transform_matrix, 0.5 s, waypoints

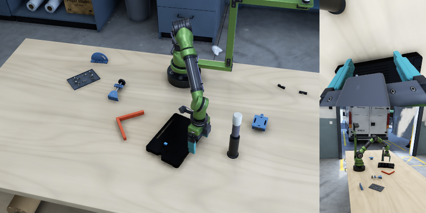R 453 161 55, 0 0 -100, 94 -33 0, 94. Camera 1487 334 1287, -68 -22 -70, -26 97 -5
matrix: 0.334 0.943 -0.001 0.453 0.943 -0.334 0.001 0.161 0.001 -0.001 -1.000 0.055; gripper: 0.094

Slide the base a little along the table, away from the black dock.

matrix: 0.314 0.950 0.001 0.454 0.950 -0.314 -0.002 0.162 -0.001 0.001 -1.000 0.049
